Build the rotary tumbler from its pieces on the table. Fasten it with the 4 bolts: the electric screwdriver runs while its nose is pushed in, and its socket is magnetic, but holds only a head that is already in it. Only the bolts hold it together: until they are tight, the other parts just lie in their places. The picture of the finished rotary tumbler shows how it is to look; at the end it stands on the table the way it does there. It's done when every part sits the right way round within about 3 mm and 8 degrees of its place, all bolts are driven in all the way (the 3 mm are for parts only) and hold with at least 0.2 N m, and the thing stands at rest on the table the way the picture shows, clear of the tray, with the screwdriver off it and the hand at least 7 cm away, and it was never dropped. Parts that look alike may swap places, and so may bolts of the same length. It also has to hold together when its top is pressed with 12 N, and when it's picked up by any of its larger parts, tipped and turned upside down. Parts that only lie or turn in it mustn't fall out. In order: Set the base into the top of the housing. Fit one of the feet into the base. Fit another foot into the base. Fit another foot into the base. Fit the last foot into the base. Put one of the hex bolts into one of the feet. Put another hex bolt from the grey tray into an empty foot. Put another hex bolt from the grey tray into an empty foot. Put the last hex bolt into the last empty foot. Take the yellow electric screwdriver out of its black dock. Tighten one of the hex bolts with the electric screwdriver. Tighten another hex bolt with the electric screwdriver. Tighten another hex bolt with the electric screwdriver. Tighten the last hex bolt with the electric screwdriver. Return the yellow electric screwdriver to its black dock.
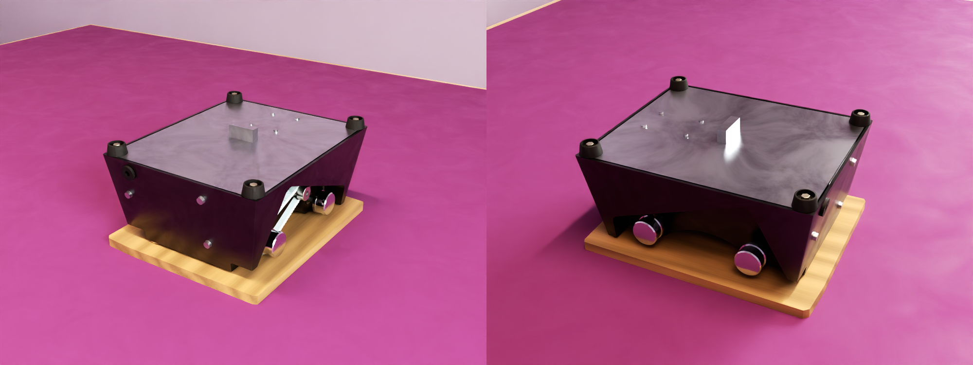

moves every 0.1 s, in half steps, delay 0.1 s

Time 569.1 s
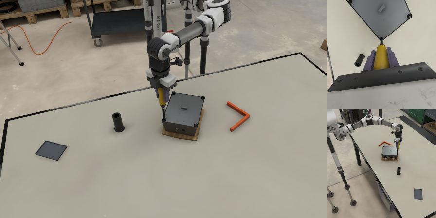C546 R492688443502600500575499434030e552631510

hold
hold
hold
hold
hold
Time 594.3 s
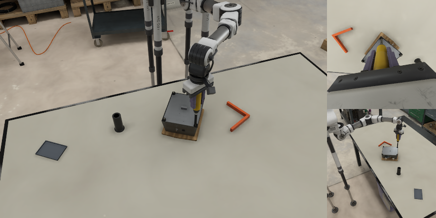C546 R526687433501600501420501440030e565637513

hold
hold
hold
hold
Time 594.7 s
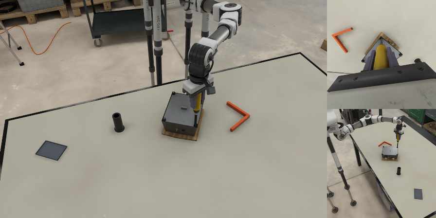C546 R526687433501600501420501440030e565637513

hold
hold
hold
hold
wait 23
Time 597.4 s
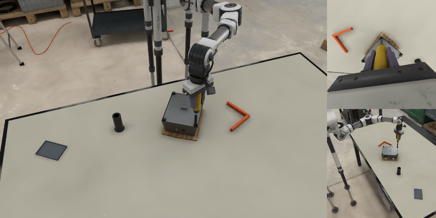C546 R526688433501600501420501440030e564637513

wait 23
R500498500
R501498502
hold
R501496502
hold
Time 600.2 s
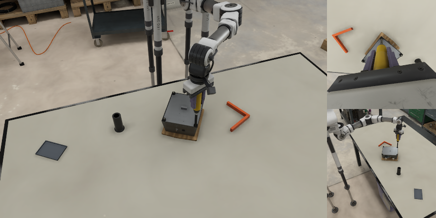C546 R526688433501600501420501440030e565637513

R500498500
hold
R500500500
hold
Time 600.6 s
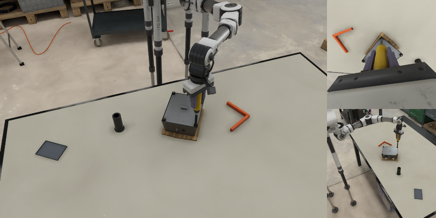C546 R526688433501600501420501440030e565637513

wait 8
R500500500
hold
hold
R500506500
R500512500
R500514500
R500510500
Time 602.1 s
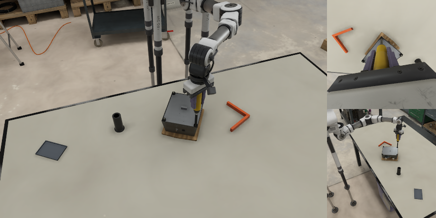C546 R526688433501600501420501440030e565637513

hold
R500508500
R500510500
hold
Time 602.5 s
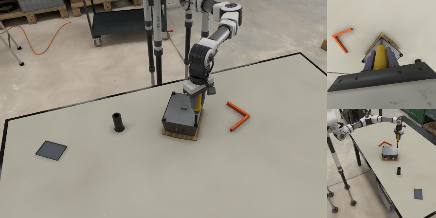C546 R526688433501600501420501440030e565637513

R498510501
hold
R500510500
R500510500
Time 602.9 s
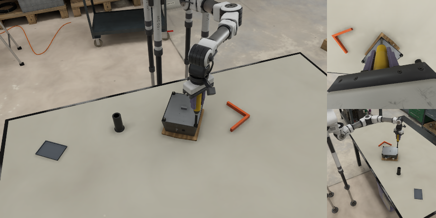C546 R526689433501600500420501440030e565637513

hold
hold
R500510500
hold
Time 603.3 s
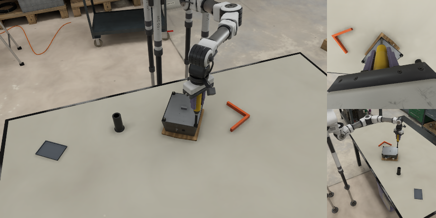C546 R526689433501600501420501440030e565638513

R500512500
hold
hold
hold
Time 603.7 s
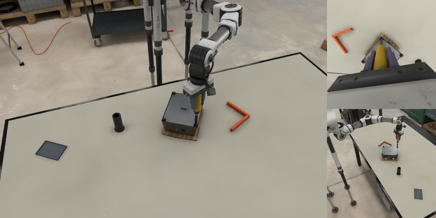C546 R526689433501600501420501440030e565638513

hold
hold
hold
R500512500
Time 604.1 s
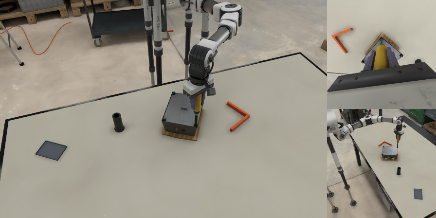C546 R526689433501600501420501440030e565638513

hold
hold
hold
hold
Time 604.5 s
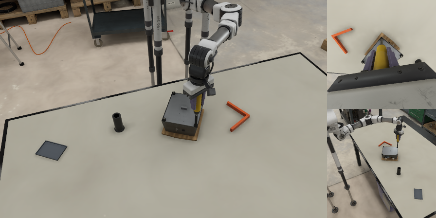C546 R526689433501600501420501440030e565638513

hold
hold
R498512501
hold
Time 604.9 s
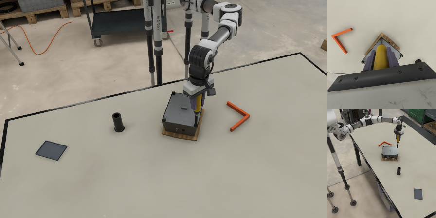C546 R526689433501600501420501440030e565638513

hold
R500510500
hold
hold
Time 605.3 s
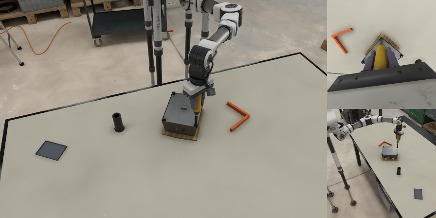C546 R526690433501600500420501440030e565638513

hold
R500512500
hold
hold
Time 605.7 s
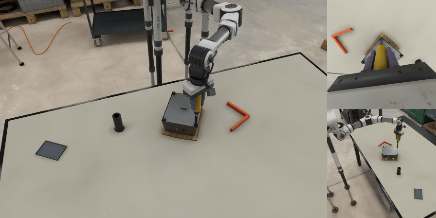C546 R526690433501600500420501440030e565638513

hold
hold
hold
hold
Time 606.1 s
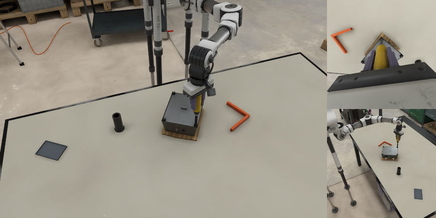C546 R526690433501600501420501439030e565638513

hold
hold
hold
hold
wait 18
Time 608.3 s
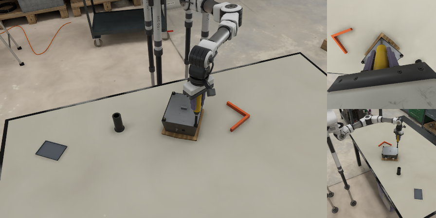C546 R526690433501600501420501440030e565638513

hold
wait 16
R500506500
R498492501
R502476509
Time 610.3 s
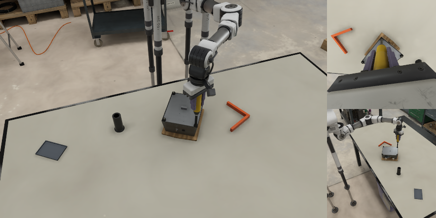C546 R526690433501600501420501440030e565638513

R509460529
R519448553501500502500
R527460572
R532480586
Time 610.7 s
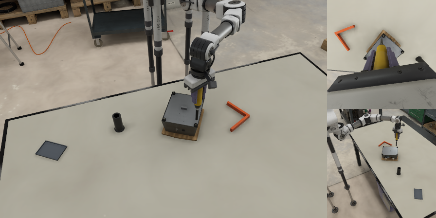C546 R528683438501600501420501440030e570634516

R535490594
R535490596500498503500
R535492596
R533498590
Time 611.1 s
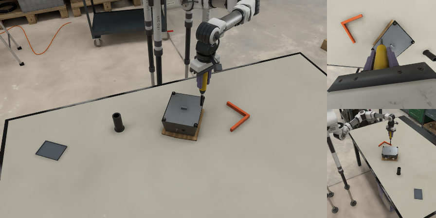C546 R534680456500600500420500440030e587631529

R527514574e551496556
R518528555
R509530529
R503522510
